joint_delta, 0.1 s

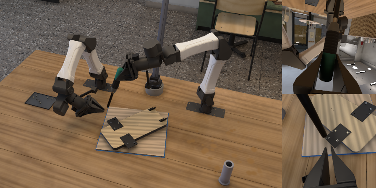R joints -2 21 106 73 48 63, 333 -165 95, -24 68 -69, 95 30 -3, 10. L joints 54 -9 108 6 73 -9, 293 -87 280, 32 -91 -26, 95 31 8, 30. Camera 1355 363 1150, -73 -24 -64, -32 95 1

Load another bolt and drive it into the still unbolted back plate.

R514530455496493569500 L482522470527525515490
